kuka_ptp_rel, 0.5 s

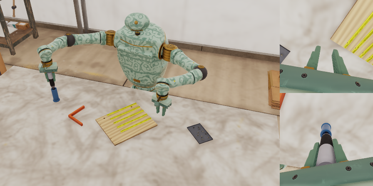R joints 116 46 -88 61 -132 125 -64, 641 -393 178, 1 1 -100, 59 -81 0, 31. L joints 111 64 -88 97 133 -117 -117, 542 371 125, 0 -1 -100, -17 -99 1, 30. Torso joints 177. Base. Camera 1696 839 1240, -70 -37 -61, -47 88 0

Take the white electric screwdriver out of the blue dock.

R: PTP_REL {A1 11.92, A2 -5.85, A3 -7.66, A4 -10.81, A5 -0.56, A6 10.12, A7 -11.57}
R: GRIP(20.7)
L: PTP_REL {A1 0.01, A2 -0.06, A3 -0.01, A4 -0.02, A5 0.01, A6 -0.02, A7 0.05}
